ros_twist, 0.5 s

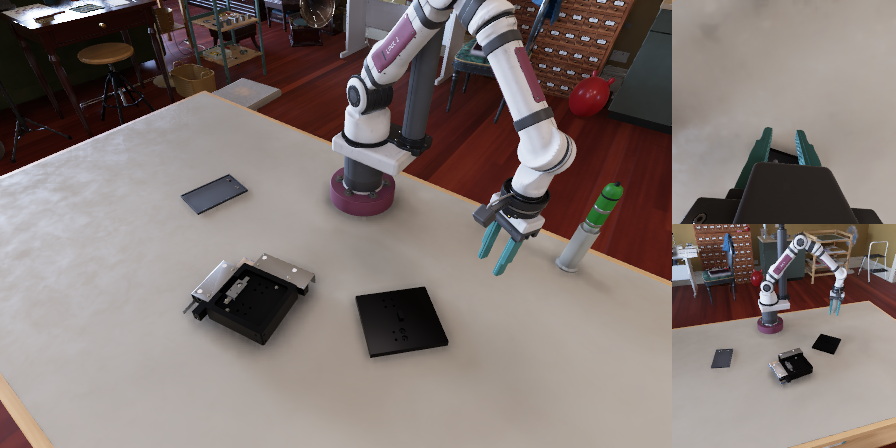R 138 375 120, -2 -4 -100, 50 87 -4, 32. Camera 693 424 652, -59 -43 -68, -60 80 1

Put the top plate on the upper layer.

twist: {linear: {x: 0.192, y: -0.126, z: -0.046}, angular: {x: 0.06, y: -0.02, z: -0.31}}
gripper: {position: 0.032}
